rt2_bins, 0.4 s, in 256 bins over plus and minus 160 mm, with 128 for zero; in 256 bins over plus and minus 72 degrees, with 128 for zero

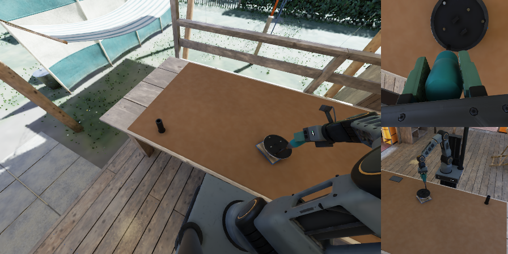R 457 -128 251, 27 24 -93, 43 -90 -10, 37. Base. Head 25 56. Camera 5 196 736, 51 24 -83, 42 -91 0

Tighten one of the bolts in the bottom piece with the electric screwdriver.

0 128 127 126 128 128 128 180 128 128 128 128 128
